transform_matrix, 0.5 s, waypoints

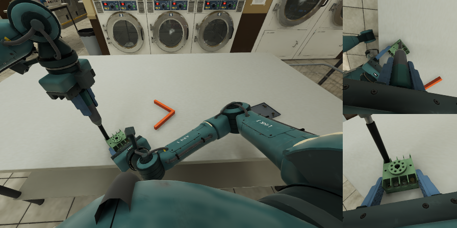R 409 78 20, 77 44 -45, 50 -87 0, 65. L 442 120 192, 0 0 -100, 92 -38 0, 28. Base. Head -17 46. Camera 105 -25 450, 66 -21 -72, -30 -95 0
right matrix: 0.392 0.499 0.773 0.409 0.228 -0.866 0.444 0.078 0.891 0.002 -0.453 0.020; gripper: 0.065
left matrix: 0.384 0.924 0.003 0.442 0.924 -0.384 -0.002 0.120 0.000 0.003 -1.000 0.192; gripper: 0.028
base: 0.000 0.000 0.000
head: -0.305 0.801

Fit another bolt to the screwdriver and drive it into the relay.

right matrix: 0.400 0.501 0.768 0.408 0.231 -0.865 0.444 0.078 0.887 0.000 -0.462 0.016; gripper: 0.055
left matrix: 0.390 0.921 -0.009 0.442 0.921 -0.390 0.007 0.121 0.003 -0.010 -1.000 0.186; gripper: 0.000
